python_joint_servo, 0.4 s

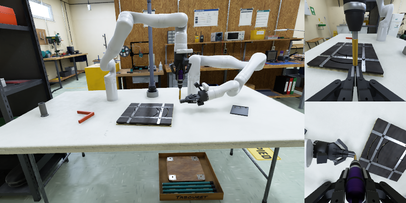R joints 39 52 -56 57 41 88 110, 356 183 231, 0 -1 -100, 23 -97 1, 31. L joints -72 92 -58 120 5 37 117, 356 207 74, 1 -98 -22, -100 -1 0, 2. Camera 1373 41 430, -94 -3 -33, -2 100 -4
right.servo_j([0.682, 0.915, -0.979, 0.991, 0.722, 1.538, 1.920])
right.gripper.move(0.031)
left.servo_j([-1.260, 1.608, -1.009, 2.095, 0.092, 0.646, 2.041])
left.gripper.move(0.002)

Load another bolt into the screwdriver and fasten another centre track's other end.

right.servo_j([0.671, 0.923, -1.000, 1.004, 0.738, 1.528, 2.023])
right.gripper.move(0.021)
left.servo_j([-1.261, 1.610, -1.009, 2.093, 0.092, 0.648, 2.042])
left.gripper.move(0.000)
